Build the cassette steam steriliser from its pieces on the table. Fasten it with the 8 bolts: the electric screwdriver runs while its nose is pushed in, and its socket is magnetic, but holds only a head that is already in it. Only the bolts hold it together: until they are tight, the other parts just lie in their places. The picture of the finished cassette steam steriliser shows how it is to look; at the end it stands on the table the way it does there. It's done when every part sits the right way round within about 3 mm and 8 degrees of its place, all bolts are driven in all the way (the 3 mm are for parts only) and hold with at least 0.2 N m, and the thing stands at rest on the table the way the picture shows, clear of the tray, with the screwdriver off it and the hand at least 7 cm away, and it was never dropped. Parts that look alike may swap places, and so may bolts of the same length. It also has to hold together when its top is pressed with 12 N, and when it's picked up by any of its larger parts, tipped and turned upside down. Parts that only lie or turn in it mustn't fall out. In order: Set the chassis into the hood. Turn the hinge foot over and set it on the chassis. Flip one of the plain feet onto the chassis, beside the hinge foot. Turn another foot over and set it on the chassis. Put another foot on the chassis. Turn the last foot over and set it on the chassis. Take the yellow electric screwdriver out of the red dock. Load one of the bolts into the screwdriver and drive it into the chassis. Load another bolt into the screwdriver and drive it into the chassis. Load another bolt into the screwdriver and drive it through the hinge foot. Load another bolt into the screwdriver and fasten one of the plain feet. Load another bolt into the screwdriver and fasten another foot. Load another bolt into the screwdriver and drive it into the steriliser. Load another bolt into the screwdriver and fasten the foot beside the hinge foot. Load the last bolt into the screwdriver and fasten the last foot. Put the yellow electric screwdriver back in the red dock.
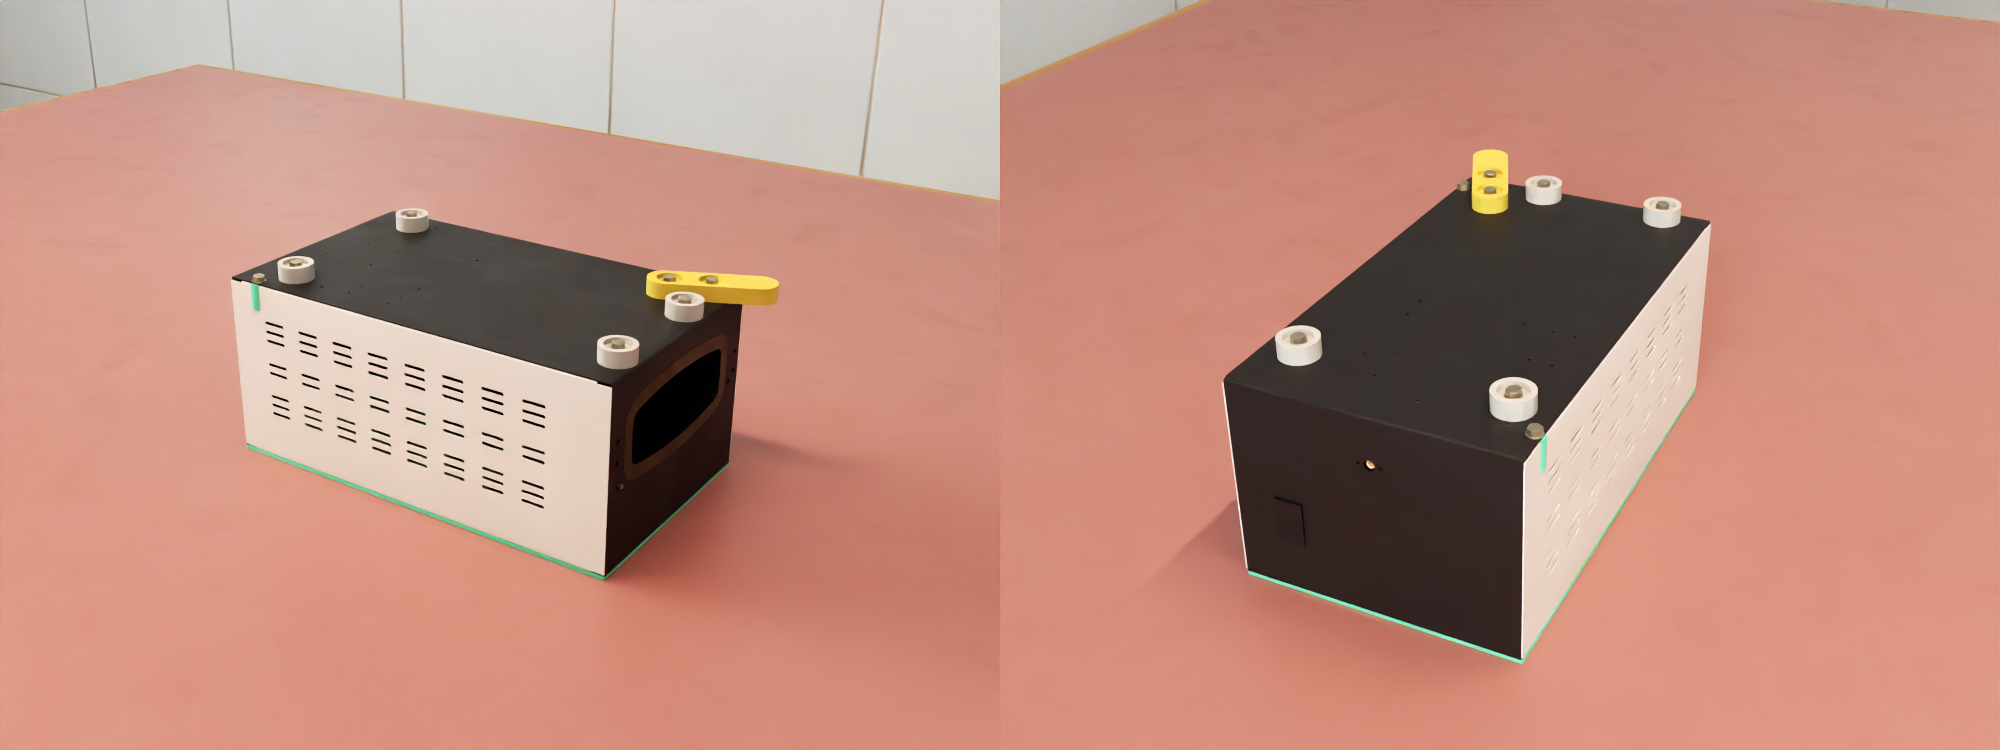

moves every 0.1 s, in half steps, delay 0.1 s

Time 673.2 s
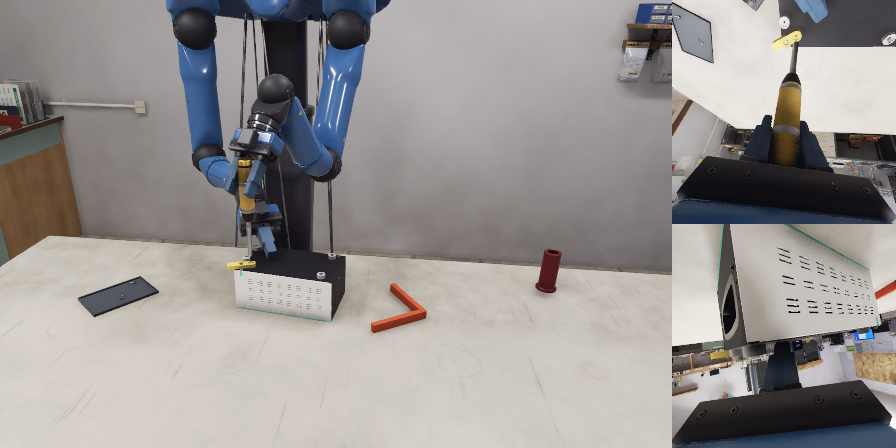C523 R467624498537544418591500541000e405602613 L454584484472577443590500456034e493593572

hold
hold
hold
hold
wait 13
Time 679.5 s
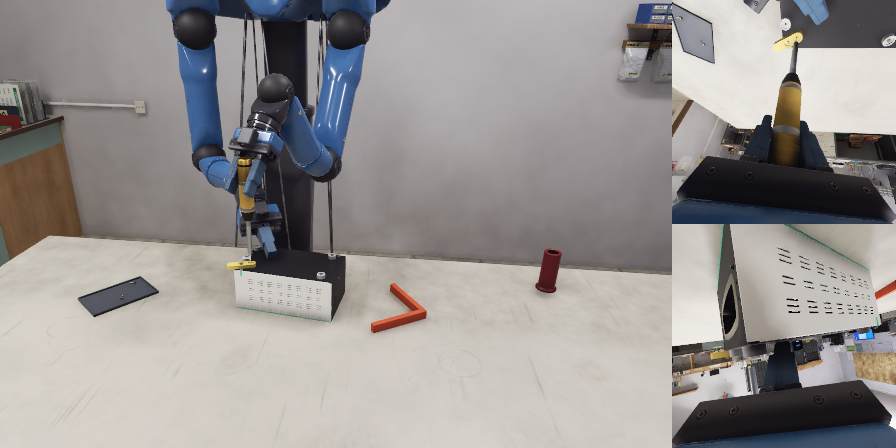C523 R467624498537544418591500541000e405602613 L454584485472577443590500456034e493594572

hold
hold
hold
hold
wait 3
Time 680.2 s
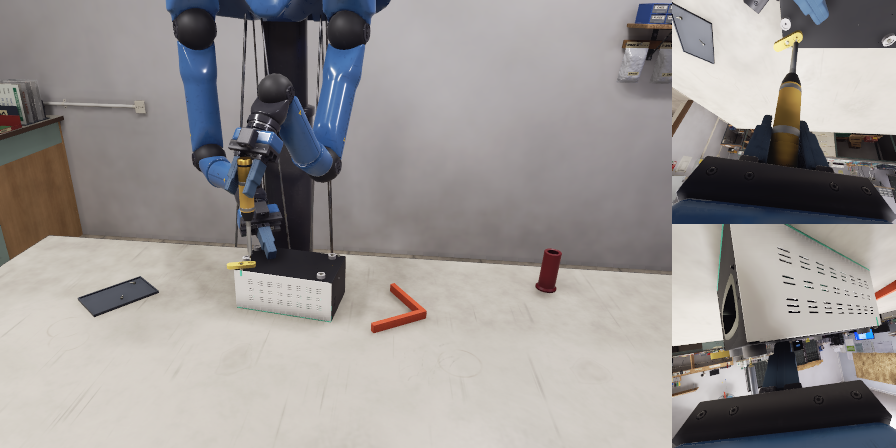C523 R467624498537544418591500541000e405602613 L454584485472577443590500456034e493593572

hold
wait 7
L500502498
L500506498
L502508500
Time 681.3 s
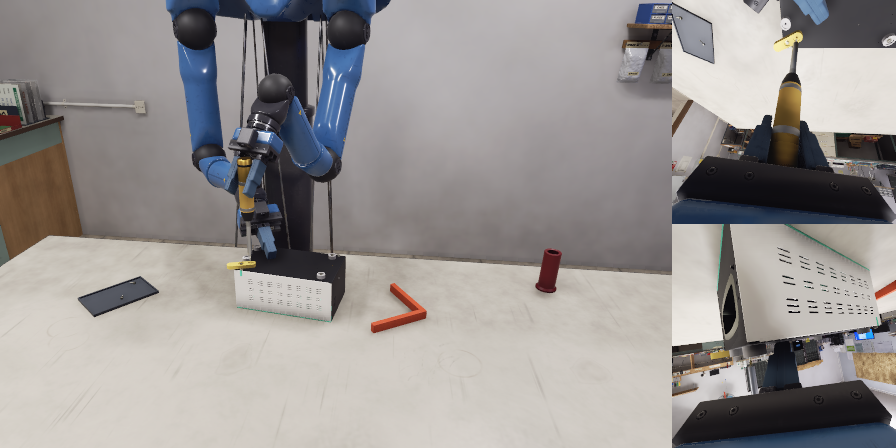C523 R467624498537544418591500541000e405602613 L454584485472577443590500456034e493594572

L502506500
L502506498
L500506498
L500504498
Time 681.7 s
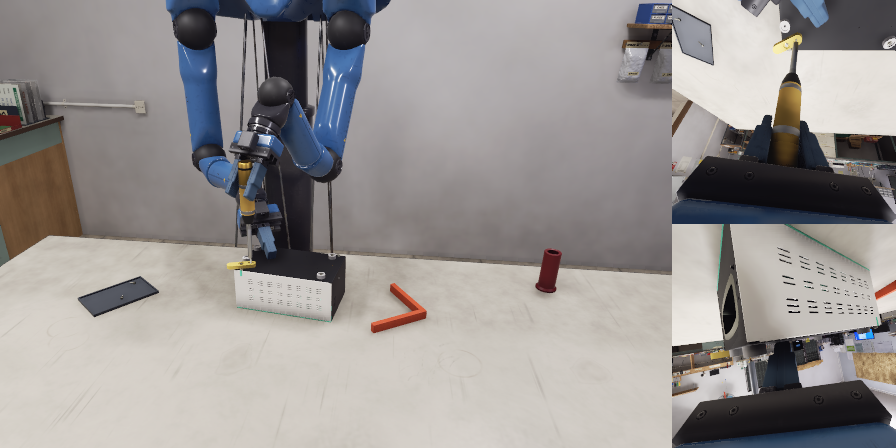C523 R467624498537544418591500541000e405602613 L454586485473577443590500456034e493594573

L500504498
hold
hold
L500500500
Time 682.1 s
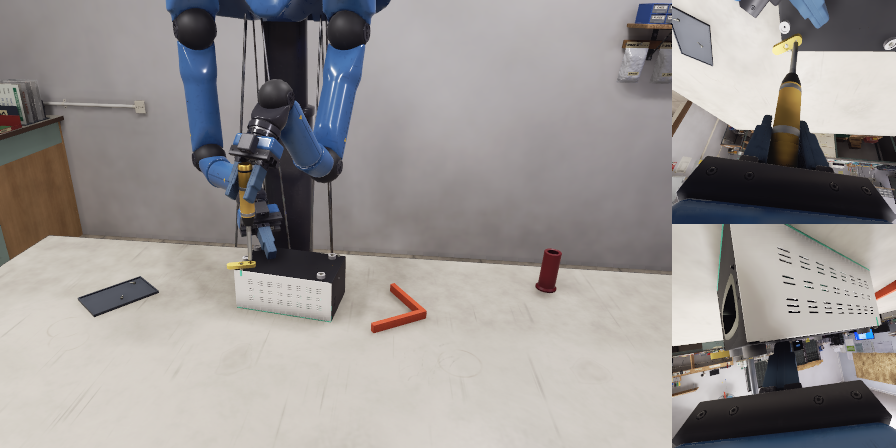C523 R467624498537544418591500541000e405602613 L454587485472577443590500456034e494594574

hold
hold
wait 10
L502498498
L502492498
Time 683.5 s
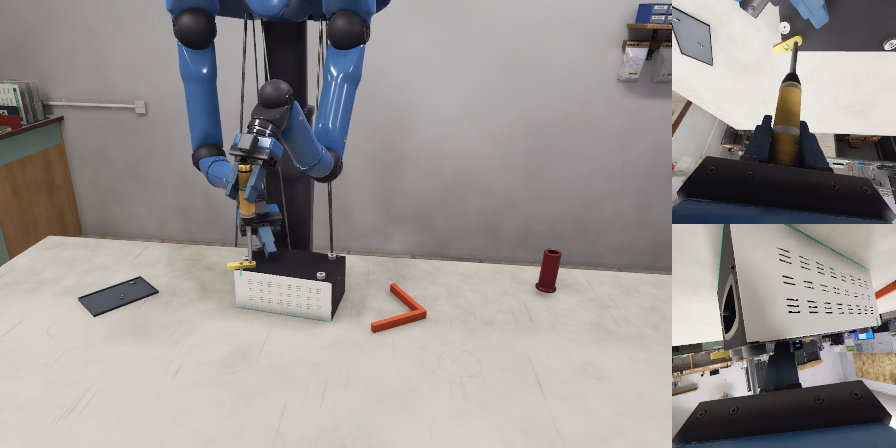C523 R467624498537544418591500541000e405602613 L454587485473577443590500456034e494594574

L502488498
L502486498
L500490498
L500496498
